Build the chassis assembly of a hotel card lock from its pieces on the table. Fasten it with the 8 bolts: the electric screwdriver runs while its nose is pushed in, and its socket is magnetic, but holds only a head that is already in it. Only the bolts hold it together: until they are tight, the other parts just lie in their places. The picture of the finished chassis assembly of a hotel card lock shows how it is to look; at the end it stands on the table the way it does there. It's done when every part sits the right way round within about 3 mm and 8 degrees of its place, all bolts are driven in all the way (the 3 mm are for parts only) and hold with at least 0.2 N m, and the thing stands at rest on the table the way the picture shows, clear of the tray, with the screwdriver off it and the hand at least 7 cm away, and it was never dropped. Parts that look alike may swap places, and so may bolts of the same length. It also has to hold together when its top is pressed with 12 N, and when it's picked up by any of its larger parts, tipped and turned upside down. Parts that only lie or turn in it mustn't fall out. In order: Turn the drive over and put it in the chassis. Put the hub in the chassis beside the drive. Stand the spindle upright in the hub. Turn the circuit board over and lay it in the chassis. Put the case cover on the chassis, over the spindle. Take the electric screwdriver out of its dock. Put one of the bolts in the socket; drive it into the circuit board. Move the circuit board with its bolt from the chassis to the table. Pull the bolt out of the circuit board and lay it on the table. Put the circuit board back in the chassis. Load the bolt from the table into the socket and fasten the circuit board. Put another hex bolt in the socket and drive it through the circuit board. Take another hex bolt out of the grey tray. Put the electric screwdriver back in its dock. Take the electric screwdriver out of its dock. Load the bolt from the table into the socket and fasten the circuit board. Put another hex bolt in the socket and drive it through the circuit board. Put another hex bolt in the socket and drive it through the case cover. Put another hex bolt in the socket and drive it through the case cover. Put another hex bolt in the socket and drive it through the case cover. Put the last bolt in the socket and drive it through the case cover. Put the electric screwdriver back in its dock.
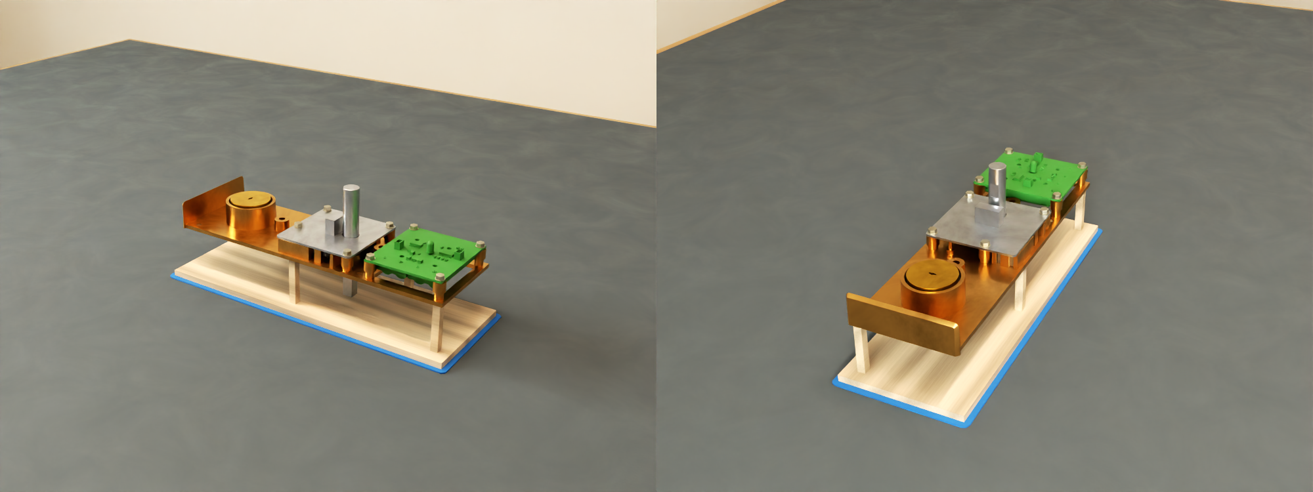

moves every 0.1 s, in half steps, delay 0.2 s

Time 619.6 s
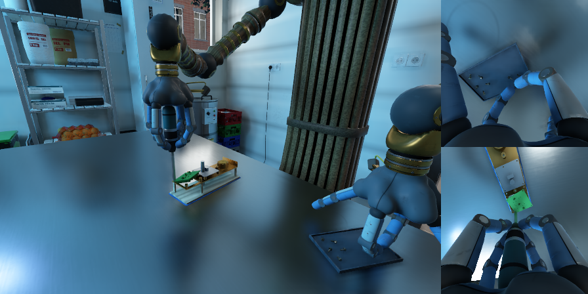C518 R465543390500600498469498405026t500479675i523501675m501524676r477501676e481485495 L581581334501600500587499550007t500514663i646500657m500487663r354500657e670455339

R501508506
hold
R502506508
hold
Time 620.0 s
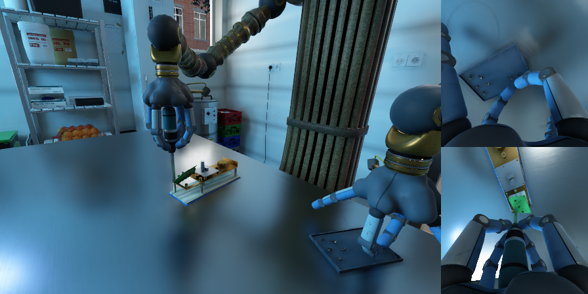C518 R465543390500600499469499405026t500479675i523501675m501524676r477501676e482485495 L581581334501600500587499550007t500514663i646500657m500487663r354500657e670455339

R502508508
hold
R500508508
hold
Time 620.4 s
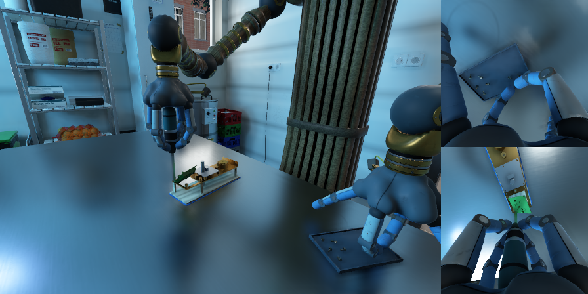C518 R465543390500600499469498405026t500479675i523501675m501524676r477501676e482485495 L581581334501600500587499550007t500514663i646500657m500487663r354500657e670455339

hold
hold
hold
hold
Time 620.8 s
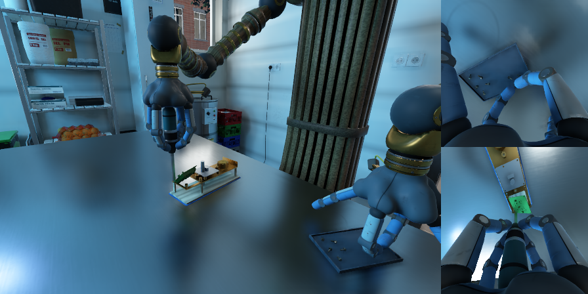C518 R464543390500600498469498405026t500479675i523501675m501524676r477501676e482485495 L581581334501600500587499550007t500514663i646500657m500487663r354500657e670455339

Re534522477
hold
Ri468500478
Rm498463473
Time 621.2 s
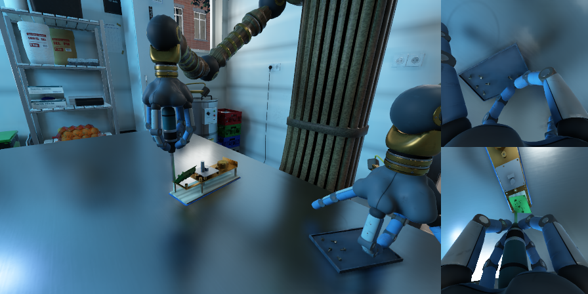C518 R464543390500600498469499405026t500479675i523501675m501524676r477501676e486489494 L581581334501600500587499550007t500514663i646500657m500487663r354500657e670455339

R502508508
hold
hold
R502508508
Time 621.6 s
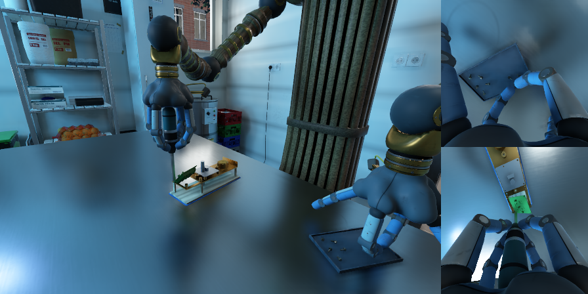C518 R464544390500600498469498405026t500479675i523501675m501524676r477501676e486489494 L581581334501600500587499550007t500514663i646500657m500487663r354500657e670455339

hold
R502510508
hold
hold
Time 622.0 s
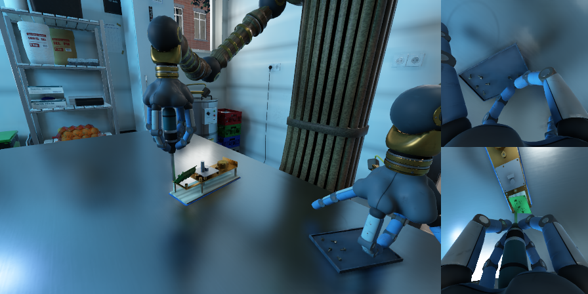C518 R464544390500600498469498405026t500479675i523501675m501524676r477501676e486489494 L581581334501600500587499550007t500514663i646500657m500487663r354500657e670455339

hold
hold
hold
hold
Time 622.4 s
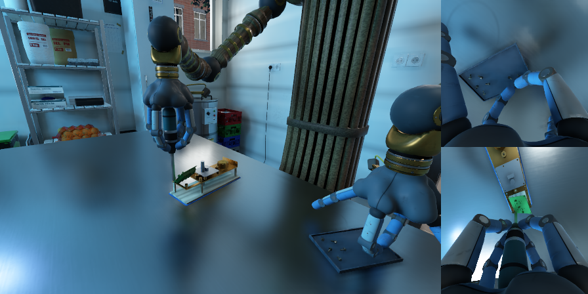C518 R464544390500600498469498405026t500479675i523501675m501524676r477501676e486489494 L581581334501600500587499550007t500514663i646500657m500487663r354500657e670455339

hold
Re528516476
hold
hold
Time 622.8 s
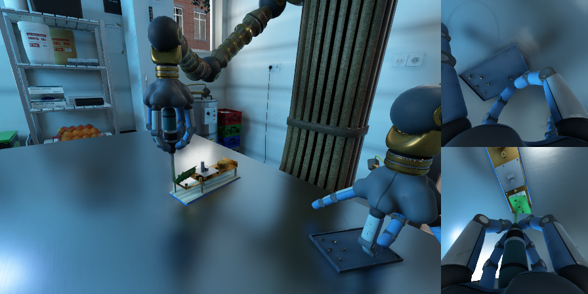C518 R464544390500600498469498405026t500479675i523501675m501524676r477501676e489491493 L581581334501600500587499550007t500514663i646500657m500487663r354500657e670455339

Rm498462473
Rt500519488
hold
Rr534500476
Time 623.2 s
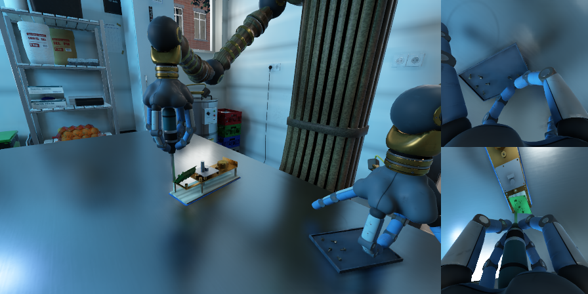C518 R464544390500600498469498405026t500479675i523501675m500524676r477501676e490492492 L581580334501600500587499550007t500514663i646500657m500487663r354500657e670455339

hold
hold
hold
Ri468499479
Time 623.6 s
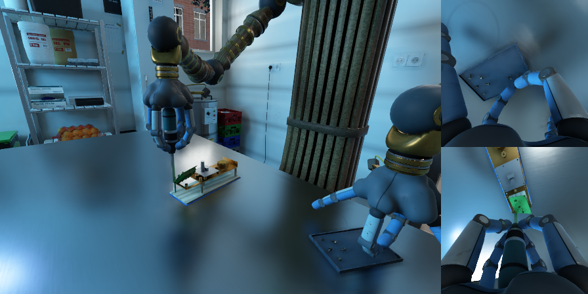C518 R464544390500600498469498405026t500479675i523501675m500524676r477501676e490492492 L581581334501600500587499550007t500514663i646500657m500487663r354500657e670455339

hold
hold
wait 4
Re526512477
hold
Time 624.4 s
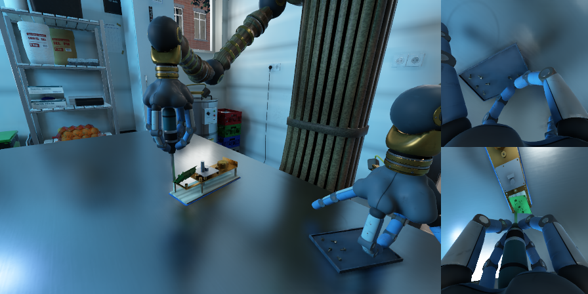C518 R464544390500600498469498405026t500479675i523501675m500524676r477501676e490492492 L581581334501600500587499550007t500514663i646500657m500487663r354500657e670455339

Ri468499478
hold
hold
hold
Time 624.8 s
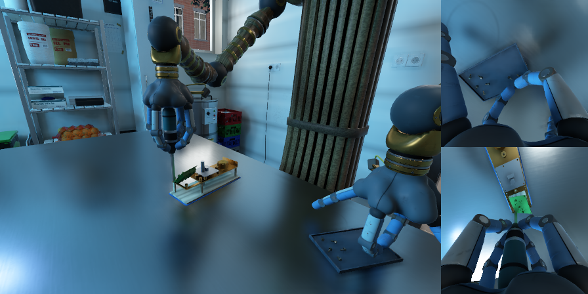C518 R464544390500600498469498405026t500479675i523501675m500524676r477501676e493494491 L581581334501600500587499550007t500514663i646500657m500487663r354500657e670455339

hold
hold
hold
hold
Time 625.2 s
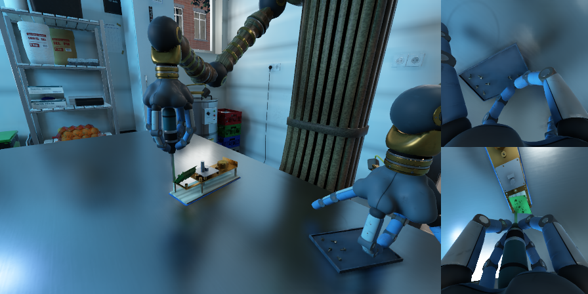C518 R464544390500600498469498405026t500479675i523501675m500524676r477501676e493494491 L581581334501600500587499550007t500514663i646500657m500487663r354500657e670455339

hold
hold
hold
hold
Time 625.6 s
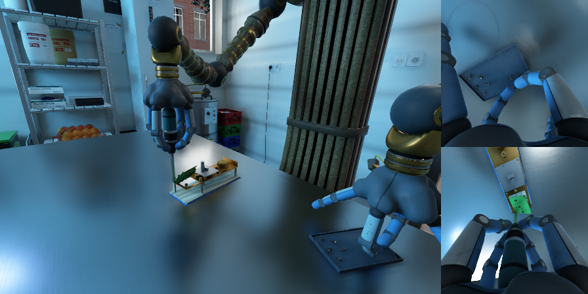C518 R464544390500600498469498405026t500479675i523501675m500524676r477501676e493494491 L581581334501600500587499550007t500514663i646500657m500487663r354500657e670455339

hold
Rm499462472
hold
hold
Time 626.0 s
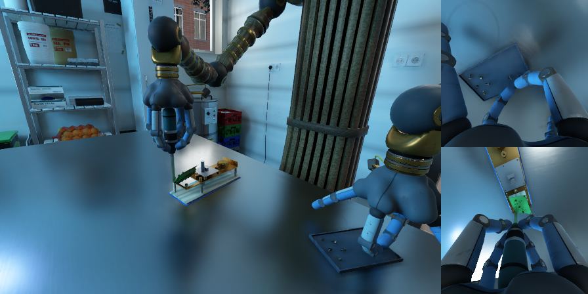C518 R464544390500600498469498405026t500479675i523501675m500524676r477501676e493494491 L581581334501600500587499550007t500514663i646500657m500487663r354500657e670455339

hold
hold
hold
hold
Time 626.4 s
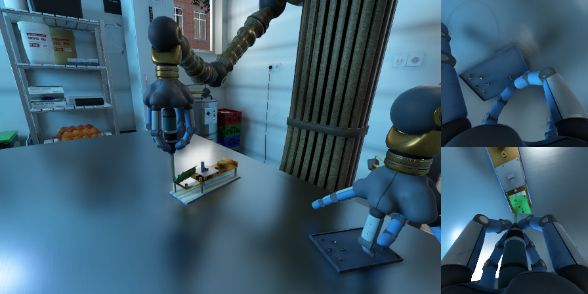C518 R464544390500600498469498405026t500479675i523501675m501524676r477501676e493494491 L581581334501600500587499550007t500514663i646500657m500487663r354500657e670455339

hold
hold
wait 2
Rm498462472
hold
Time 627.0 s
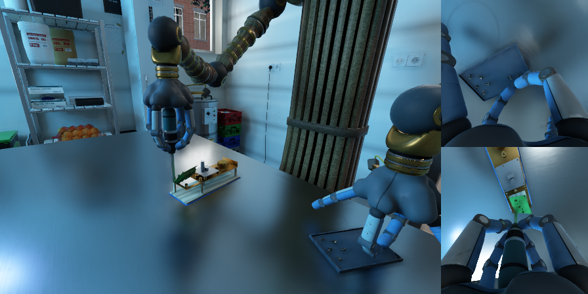C518 R464544390500600498469498405026t500479675i523501675m501524676r477501676e493494491 L581581334501600500587499550007t500514663i646500657m500487663r354500657e670455339

hold
hold
hold
hold
hold
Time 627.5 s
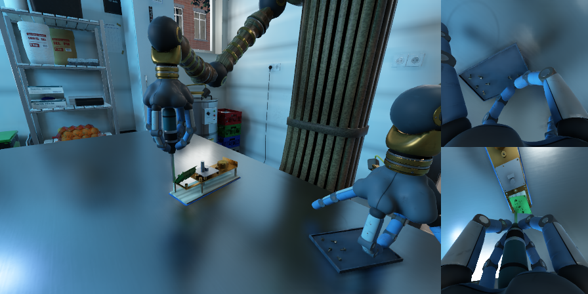C518 R464544390500600498469498405026t500479675i523501675m501524676r477501676e493494491 L581581334501600500587499550007t500514663i646500657m500487663r354500657e670455339

hold
hold
Rt500518489
hold
Rr534501476
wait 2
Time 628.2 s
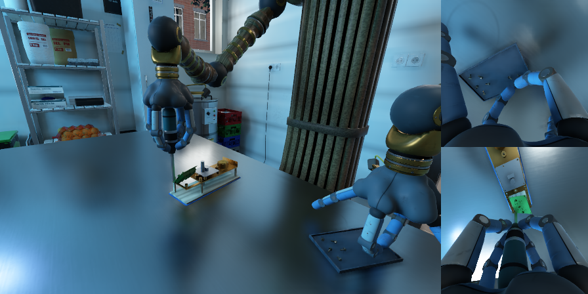C518 R464544390500600498469498405026t500478675i523501675m500524676r477501676e493494491 L581581334501600500587499550007t500514663i646500657m500487663r354500657e670455339

hold
hold
hold
hold
hold
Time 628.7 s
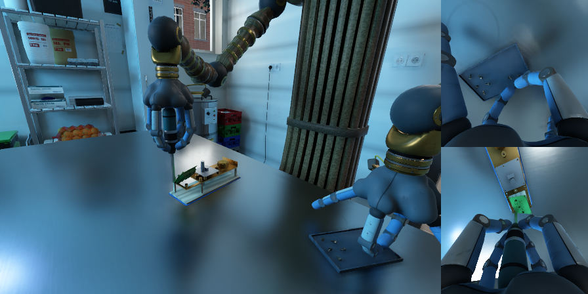C518 R464544390500600498469498405026t500479675i523501675m501524676r477501676e493494491 L581581334501600500587499550007t500514663i646500657m500487663r354500657e670455339

hold
hold
hold
hold
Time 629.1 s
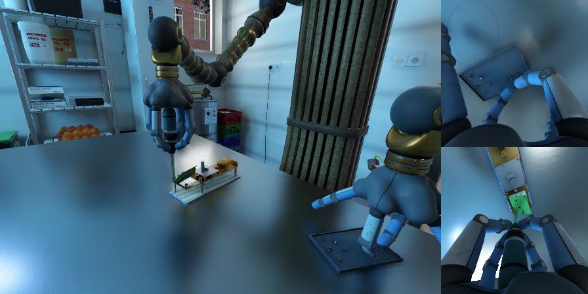C518 R464544390499600498469498405026t500479675i523501675m501524676r477501676e493494491 L581581334501600500587499550007t500514663i646500657m500487663r354500657e670455339

hold
hold
hold
hold
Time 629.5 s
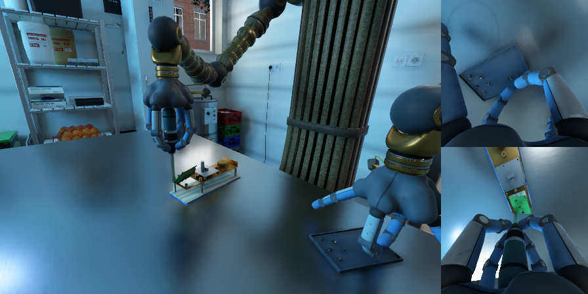C518 R464544390499600498469498405026t500479675i523501675m501524676r477501676e493494491 L581581334501600500587499550007t500514663i646500657m500487663r354500657e670455339

hold
hold
hold
hold
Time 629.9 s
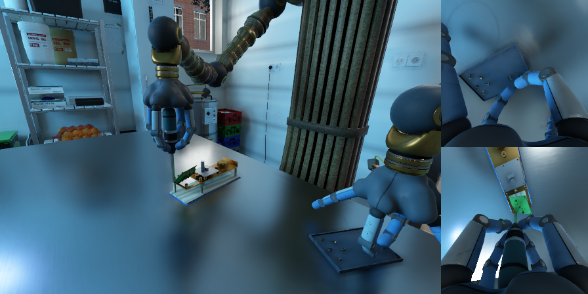C518 R464544390499600498469498405026t500479675i523501675m501524676r477501676e493494491 L581581334501600500587499550007t500514663i646500657m500487663r354500657e670455339

Ri468500478
hold
hold
hold
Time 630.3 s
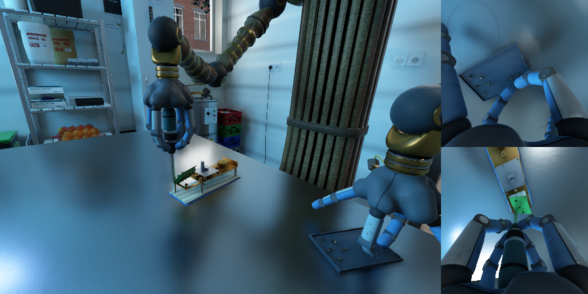C518 R464544390499600498469498405026t500479675i523501675m500524676r477501676e493494491 L581581334501600500587499550007t500514663i646500657m500487663r354500657e670455339

hold
hold
hold
hold
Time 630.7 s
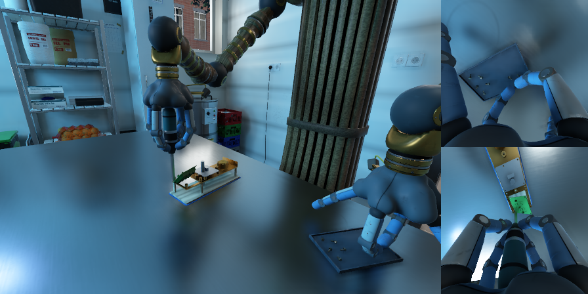C518 R464544390499600498469498405026t500479675i523501675m500524676r477501676e493494491 L581581334501600500587499550007t500514663i646500657m500487663r354500657e670455339

hold
hold
hold
hold
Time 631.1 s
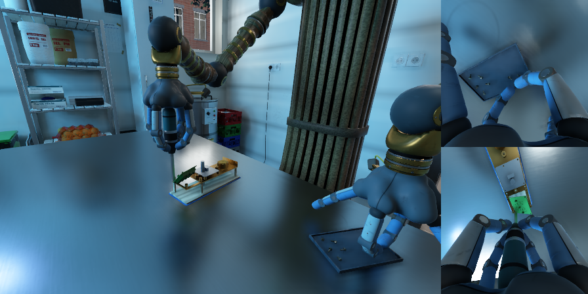C518 R464544390499600498469498405026t500479675i523501675m500524676r477501676e493494491 L581581334501600500587499550007t500514663i646500657m500487663r354500657e670455339

hold
hold
hold
hold
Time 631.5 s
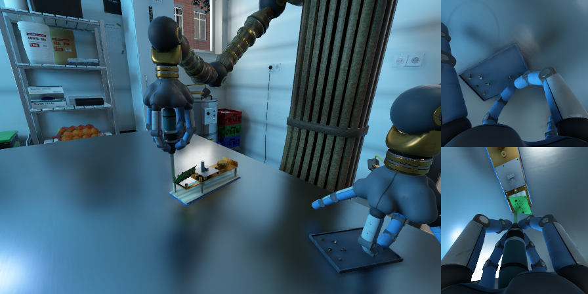C518 R464544390499600498469498405026t500479675i523501675m500524676r477501676e493494491 L581581334501600500587499550007t500514663i646500657m500487663r354500657e670455339

hold
hold
hold
hold
Rm499461471
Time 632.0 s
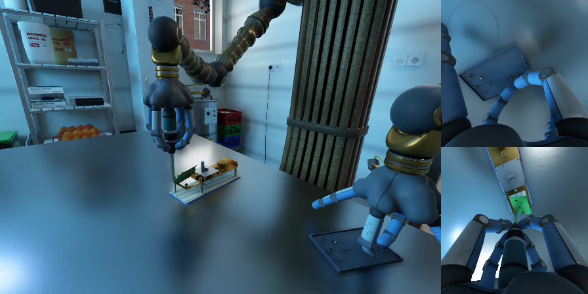C518 R464544390499600498469498405026t500479675i523501675m500524676r477501676e493494491 L581581334501600500587499550007t500514663i646500657m500487663r354500657e670455339

hold
hold
hold
hold
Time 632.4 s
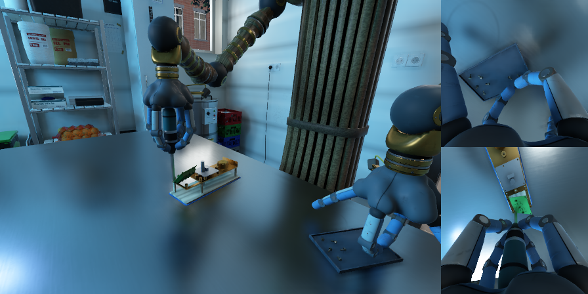C518 R464544390499600498469498405026t500479675i523501675m501524676r477501676e493494491 L581581334501600500587499550007t500514663i646500657m500487663r354500657e670455339

hold
hold
hold
hold
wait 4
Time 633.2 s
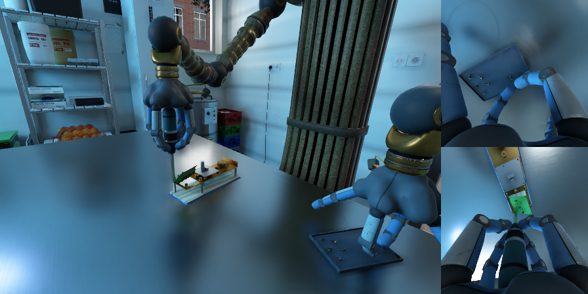C518 R464544390499600498469498405026t500479675i523501675m501524676r477501676e493494491 L581581334501600500587499550007t500514663i646500657m500487663r354500657e670455339

hold
hold
hold
hold
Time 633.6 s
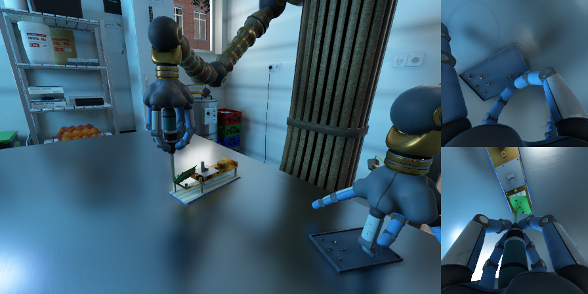C518 R464544390499600498469498405026t500479675i523501675m501524676r477501676e493494491 L581581334501600500587499550007t500514663i646500657m500487663r354500657e670455339

hold
hold
hold
hold
hold
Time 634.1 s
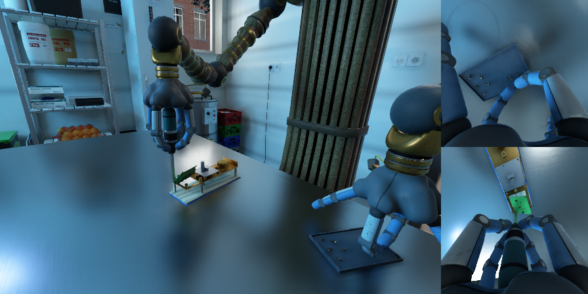C518 R464544390499600498469498405026t500479675i523501675m501524676r477501676e493494491 L581581334501600500587499550007t500514663i646500657m500487663r354500657e670455339

hold
Rt500517490
hold
hold
hold
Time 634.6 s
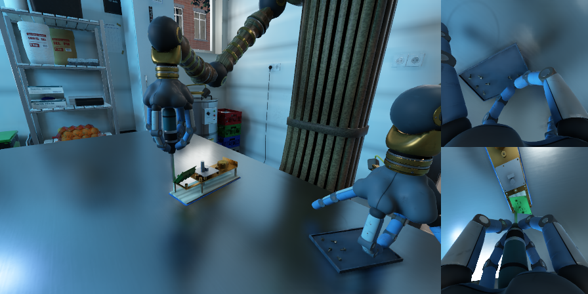C518 R464544390499600498469498405026t500478676i523501675m501524676r477501676e493494491 L581581334501600500587499550007t500514663i646500657m500487663r354500657e670455339

hold
hold
hold
hold
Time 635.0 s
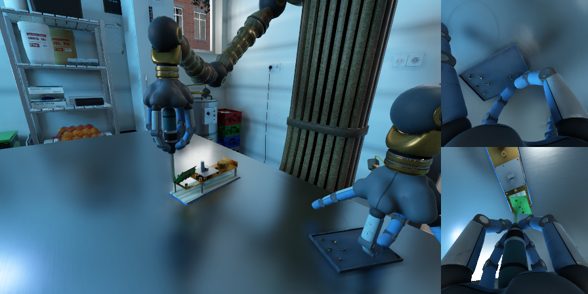C518 R464544390499600498469498405026t500478676i523501675m501524676r477501676e493494491 L581581334501600500587499550007t500514663i646500657m500487663r354500657e670455339

hold
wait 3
Rm498461471
hold
hold
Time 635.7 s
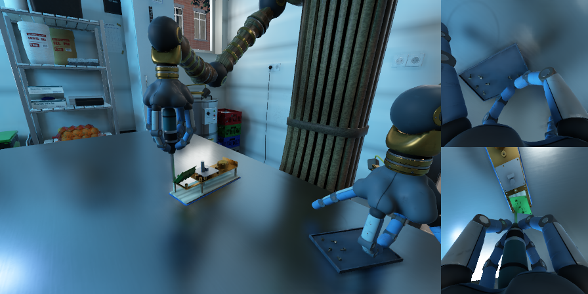C518 R464544390499600498469498405026t500478676i523501675m501524676r477501676e493494491 L581581334501600500587499550007t500514663i646500657m500487663r354500657e670455339

hold
hold
hold
hold
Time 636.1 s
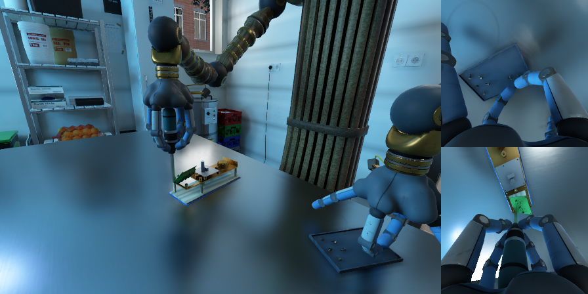C518 R464544390499600498469498405026t500478676i523501675m500524676r477501676e493494491 L581581334501600500587499550007t500514663i646500657m500487663r354500657e670455339

hold
hold
hold
hold
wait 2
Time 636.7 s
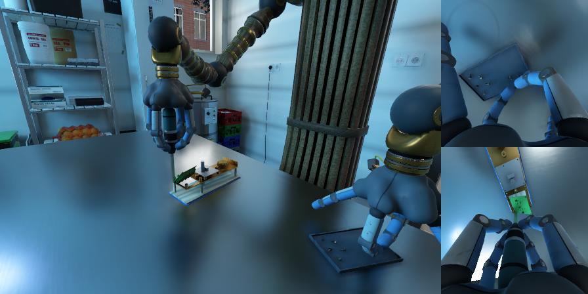C518 R464544390499600498469498405026t500478676i523501675m500524676r477501676e493494491 L581581334501600500587499550007t500514663i646500657m500487663r354500657e670455339

hold
hold
hold
hold
hold
